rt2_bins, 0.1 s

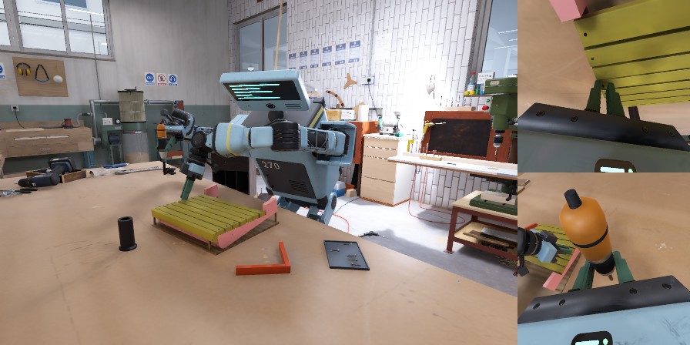R 513 -322 989, 75 34 -57, 42 -91 1, 35. L 585 -109 839, 40 -11 -91, 45 89 10, 11. Base. Camera 1240 719 1153, -78 -59 -22, -60 80 0

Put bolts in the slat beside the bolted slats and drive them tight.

0 128 128 128 128 128 128 255 128 129 133 127 128 129 230 128 128 128
